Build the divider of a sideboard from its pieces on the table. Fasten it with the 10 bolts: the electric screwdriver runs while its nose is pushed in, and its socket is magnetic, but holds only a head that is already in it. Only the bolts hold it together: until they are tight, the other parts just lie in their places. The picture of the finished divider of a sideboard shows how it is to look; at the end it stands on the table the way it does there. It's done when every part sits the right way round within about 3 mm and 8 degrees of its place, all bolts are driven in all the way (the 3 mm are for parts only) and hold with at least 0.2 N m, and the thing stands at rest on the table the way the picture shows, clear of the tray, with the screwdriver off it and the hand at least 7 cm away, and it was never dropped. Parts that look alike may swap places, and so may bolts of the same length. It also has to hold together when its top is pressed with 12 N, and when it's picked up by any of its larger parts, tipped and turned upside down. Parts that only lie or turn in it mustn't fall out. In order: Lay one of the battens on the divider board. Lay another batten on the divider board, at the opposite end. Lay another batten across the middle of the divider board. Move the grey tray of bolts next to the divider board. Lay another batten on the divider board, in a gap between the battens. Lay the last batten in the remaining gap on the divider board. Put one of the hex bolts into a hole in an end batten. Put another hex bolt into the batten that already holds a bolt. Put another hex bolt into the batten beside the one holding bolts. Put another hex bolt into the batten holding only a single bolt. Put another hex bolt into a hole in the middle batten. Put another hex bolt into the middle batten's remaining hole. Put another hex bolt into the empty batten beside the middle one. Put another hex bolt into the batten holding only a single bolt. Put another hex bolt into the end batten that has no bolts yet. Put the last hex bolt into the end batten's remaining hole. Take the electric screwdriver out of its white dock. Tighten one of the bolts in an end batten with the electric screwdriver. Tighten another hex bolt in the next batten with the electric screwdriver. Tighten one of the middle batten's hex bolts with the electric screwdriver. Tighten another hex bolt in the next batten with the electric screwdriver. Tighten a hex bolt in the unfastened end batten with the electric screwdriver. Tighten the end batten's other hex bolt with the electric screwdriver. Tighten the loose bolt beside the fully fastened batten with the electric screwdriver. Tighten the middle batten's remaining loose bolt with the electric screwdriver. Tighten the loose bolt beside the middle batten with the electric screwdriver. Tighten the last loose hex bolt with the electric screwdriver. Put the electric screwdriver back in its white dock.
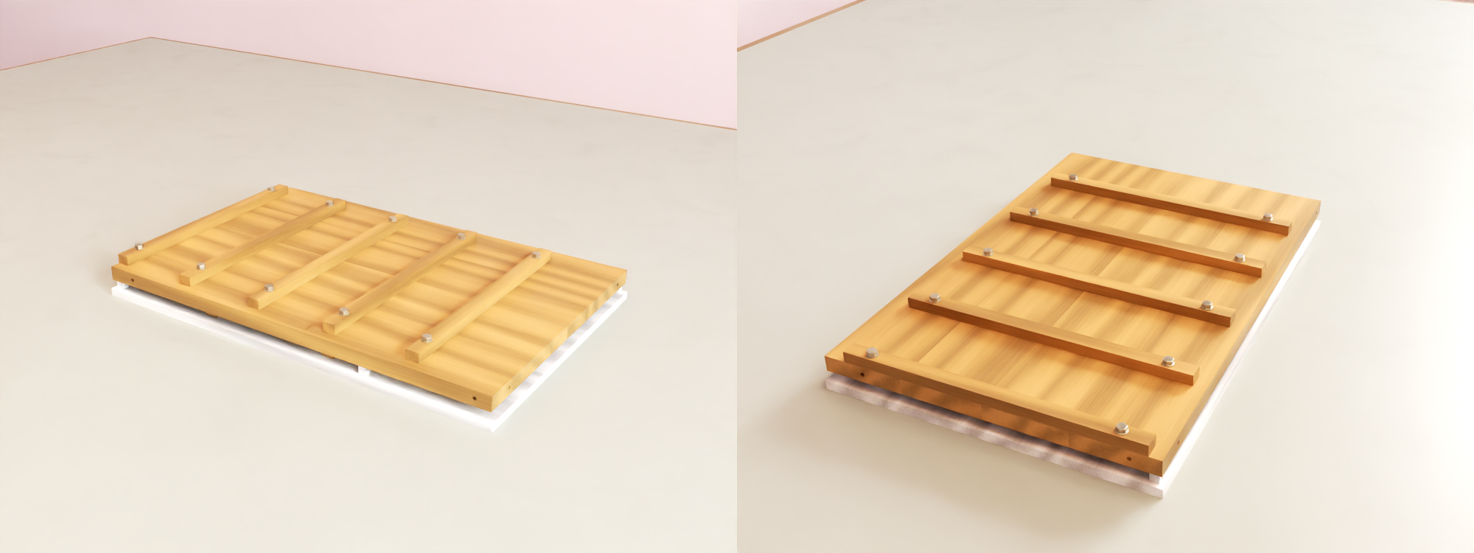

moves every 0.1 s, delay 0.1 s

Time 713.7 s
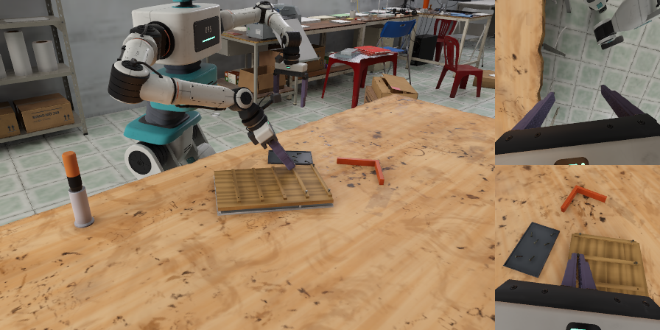C527 R534637517558581507512500401006e431561479 L545633657501600500416501554116e518548724

hold
hold
hold
hold
hold
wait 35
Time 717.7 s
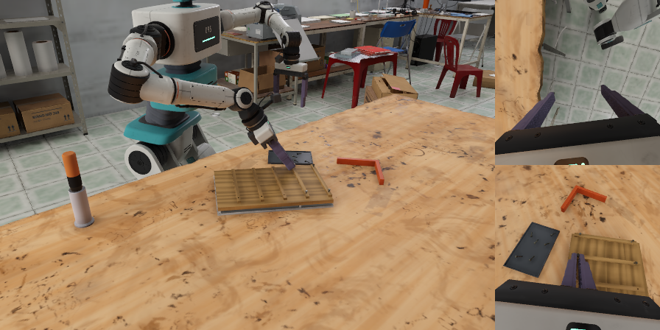C527 R534637517558581507512500401006e431561479 L545633657501600500416501554116e518548724

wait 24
R500501500500500500514
R500502500500500500509
R500502500
hold
R499501500
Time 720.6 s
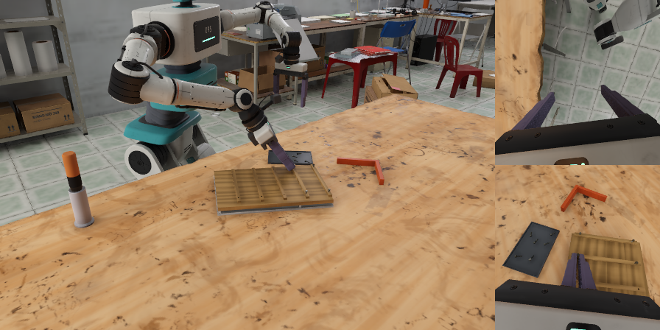C527 R534638517558581507512500401012e431562479 L545633657501600500416501554116e518548724

hold
R499499500
R499496500
R499492500e498494499
R497487500
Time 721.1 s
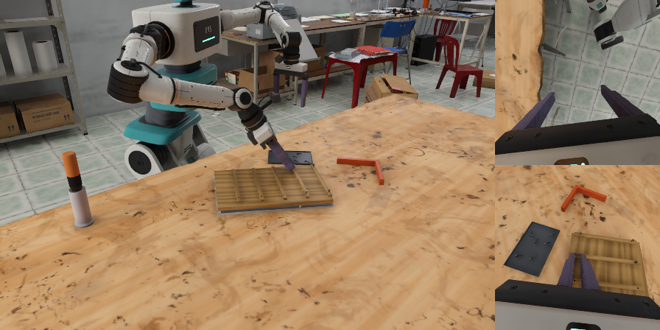C527 R534637517558581507512500401015e431561479 L545633657501600500416501554116e518548724

R498483503500501500503
R500481510501503501500
R504482517500506501500
R507488527500508501500
R510494534500510502503e540501507
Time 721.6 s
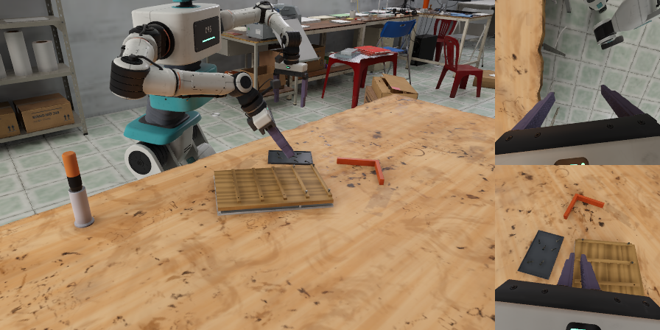C527 R534628523558581503505500400018e432559479 L545633657501600500416501554116e518548724

R512502540500512502496
R513507542499513502500
R510513538500512502500e552512521
R509515531500510501506
R506517522500507500500
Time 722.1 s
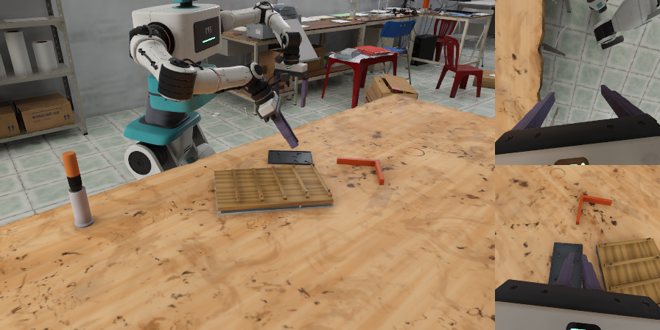C527 R540631543555583491484500401015e458563487 L545634657501600500416501554116e518548724

R504517515500504500500
R501518508500502500500
R500515503
R499509501
R499505501
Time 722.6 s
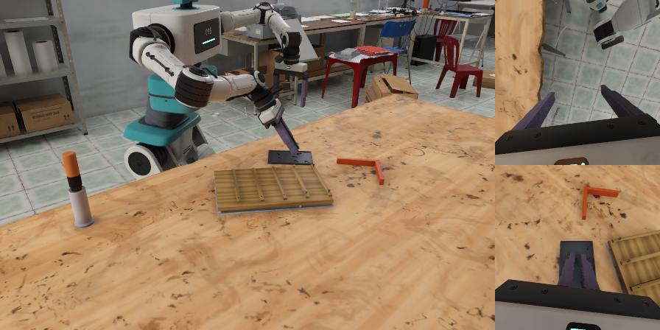C527 R541640549554583487478500403014e467569494 L545633657501600500416501554116e518549725

hold
hold
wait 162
R500501500
R500502500500500501500
R501504500
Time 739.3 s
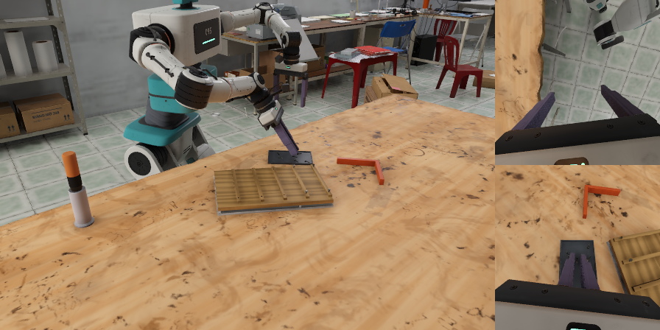C527 R541641549554583488478500402014e467570494 L545633657501600500416501554116e518549725

R501505500
R500506500
R500504500
R500503500
hold
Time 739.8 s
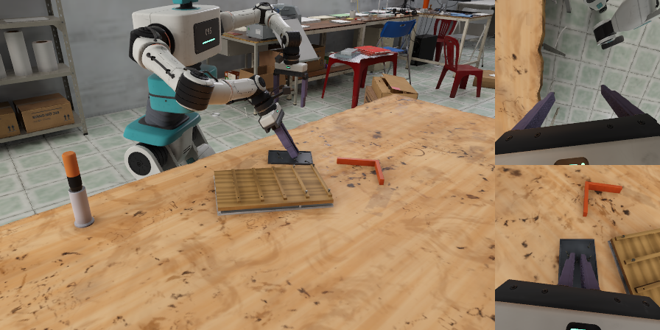C527 R541643549553584488478500402014e467571494 L545633657501600500416501554116e518549725

hold
R499500500500500500486
hold
R500500500
hold
hold
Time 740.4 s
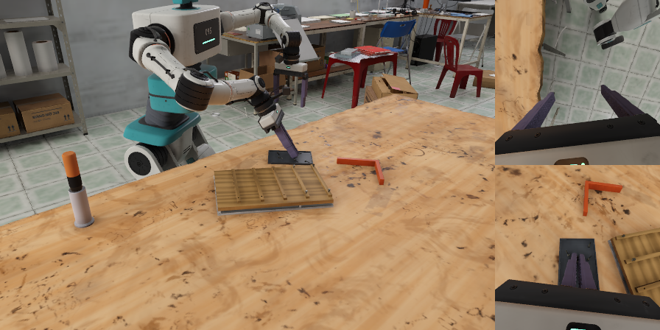C527 R541643549553584488478500402006e467571494 L545633657501600500416501554116e518549725

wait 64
R500499500
R500497500
R500492500
R500487499
R499483497502502500500e497489496
R498479494505506499500
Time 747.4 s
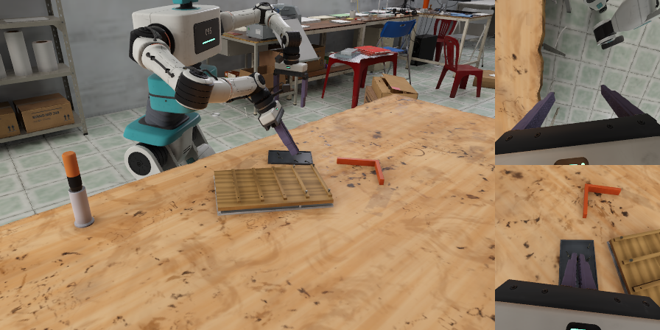C527 R541640549553584488478500402006e467570494 L545633657501600500416501554116e518549725

R498480488508511497500
R497483482512516496500
R495487476517521495500
R493491471520526494500
R492494468522528493500e459500484
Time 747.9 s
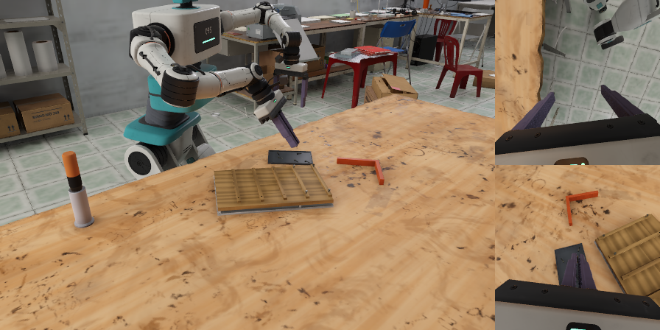C527 R539630541555583491456520413006e457567488 L545633657501600500416501554116e518548725

R492495467523529493500
R493496468524528494500
R493496468524528494500
R492497468525528495500
R492498468525528495500
